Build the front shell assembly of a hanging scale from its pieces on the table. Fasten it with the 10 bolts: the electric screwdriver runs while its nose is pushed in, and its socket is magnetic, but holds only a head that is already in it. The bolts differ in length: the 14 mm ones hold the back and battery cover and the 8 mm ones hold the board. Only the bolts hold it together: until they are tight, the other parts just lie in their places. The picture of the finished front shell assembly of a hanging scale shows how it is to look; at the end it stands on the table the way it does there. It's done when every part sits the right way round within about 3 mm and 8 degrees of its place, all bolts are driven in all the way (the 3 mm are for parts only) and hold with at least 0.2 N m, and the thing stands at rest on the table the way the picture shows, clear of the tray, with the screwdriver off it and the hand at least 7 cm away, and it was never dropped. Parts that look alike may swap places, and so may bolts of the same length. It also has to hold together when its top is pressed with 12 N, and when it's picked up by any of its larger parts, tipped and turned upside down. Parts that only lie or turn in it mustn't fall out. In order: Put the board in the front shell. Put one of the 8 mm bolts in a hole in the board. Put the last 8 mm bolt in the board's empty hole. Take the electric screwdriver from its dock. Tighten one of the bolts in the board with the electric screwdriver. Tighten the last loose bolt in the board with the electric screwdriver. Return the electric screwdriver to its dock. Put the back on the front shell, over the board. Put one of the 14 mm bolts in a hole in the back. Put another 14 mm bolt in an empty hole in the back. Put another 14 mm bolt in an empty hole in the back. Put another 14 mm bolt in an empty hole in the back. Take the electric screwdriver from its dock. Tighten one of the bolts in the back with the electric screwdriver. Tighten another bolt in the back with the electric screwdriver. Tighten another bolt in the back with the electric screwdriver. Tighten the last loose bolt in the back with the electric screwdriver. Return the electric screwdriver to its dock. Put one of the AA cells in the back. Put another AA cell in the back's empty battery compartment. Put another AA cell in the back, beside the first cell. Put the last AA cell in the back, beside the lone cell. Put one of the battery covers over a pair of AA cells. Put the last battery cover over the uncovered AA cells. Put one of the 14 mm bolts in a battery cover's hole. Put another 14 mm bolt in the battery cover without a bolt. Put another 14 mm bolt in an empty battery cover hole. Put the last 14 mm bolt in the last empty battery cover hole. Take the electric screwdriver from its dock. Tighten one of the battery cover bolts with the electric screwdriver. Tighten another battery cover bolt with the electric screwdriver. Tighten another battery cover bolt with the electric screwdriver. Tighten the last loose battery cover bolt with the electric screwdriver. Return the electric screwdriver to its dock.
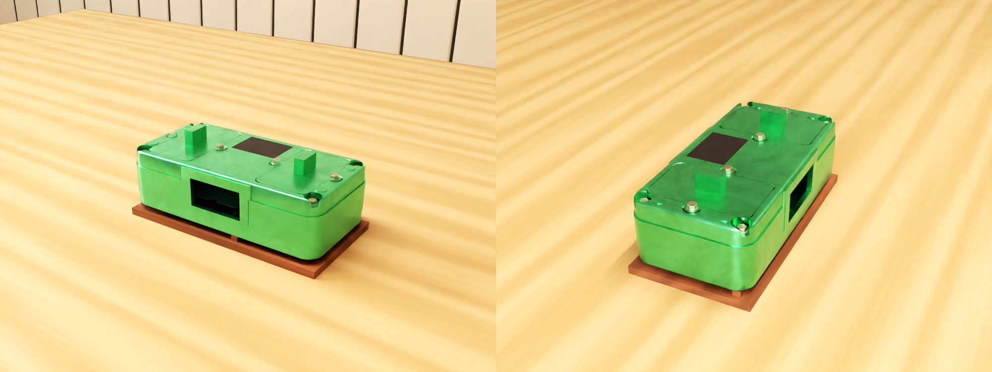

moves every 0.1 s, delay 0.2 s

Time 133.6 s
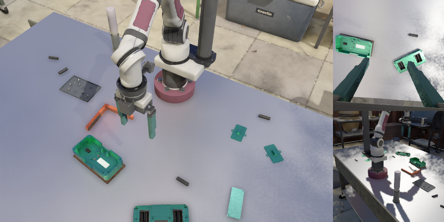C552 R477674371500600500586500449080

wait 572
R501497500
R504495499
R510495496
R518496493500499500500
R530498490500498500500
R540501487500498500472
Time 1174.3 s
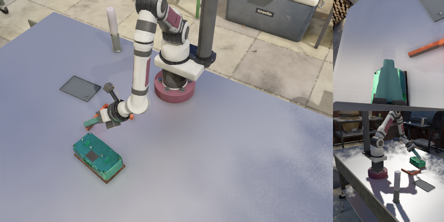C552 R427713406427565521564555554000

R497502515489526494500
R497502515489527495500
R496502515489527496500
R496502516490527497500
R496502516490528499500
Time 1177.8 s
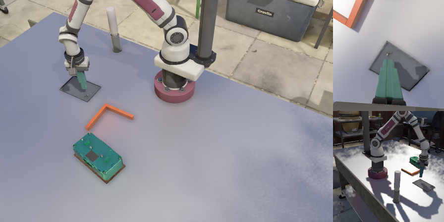C552 R413729463500600500400500501000

R500502500
hold
hold
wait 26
R501503497
R502506493
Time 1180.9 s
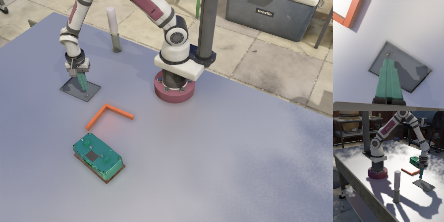C552 R413730463500600500400500501000

R502508491
R501509490
R501508491
R501506494
R501504497
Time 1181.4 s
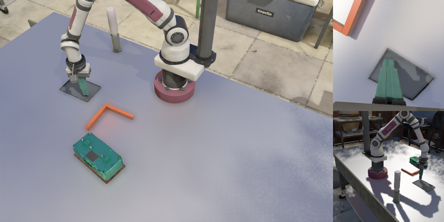C552 R413734458500600500400500502000

R500504499
R500505500
R500504501
R500503502
R500501504
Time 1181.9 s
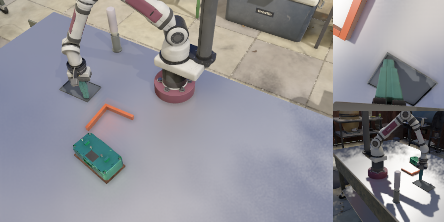C552 R414736458500600500400500501000

R500500505
R500500506
R500500506
R500500506
R500500506
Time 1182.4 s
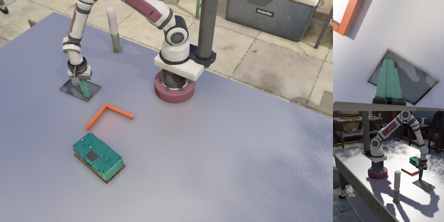C552 R414737460500600500400500501000

R500500506
R500499506
R501498505
R501496503
R500493502
